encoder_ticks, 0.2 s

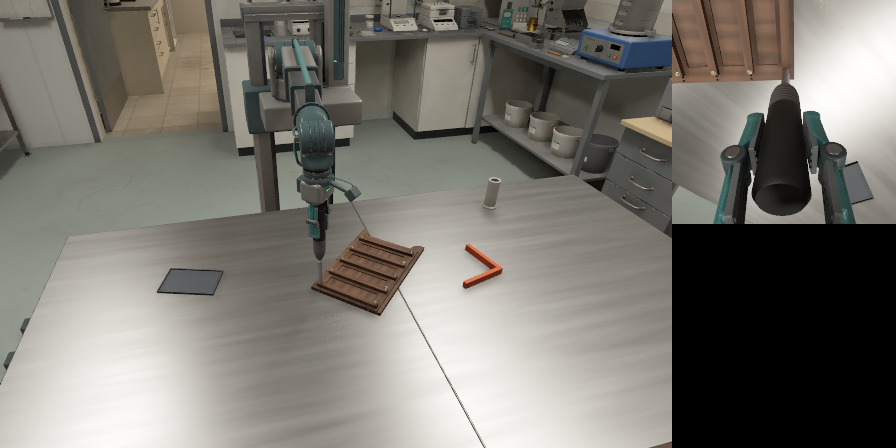R joints 6 90 126 126 0 -90 -53, 757 -71 191, -1 1 -100, 73 -68 -1, 31. Torso joints 689. Base. Camera 1616 -243 773, -81 20 -55, 24 97 0
2114,3071,126,126,2052,1021,1448,31,689,0,0,2048

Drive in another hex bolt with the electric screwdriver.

2089,3072,137,137,2006,983,1473,0,689,0,0,2048
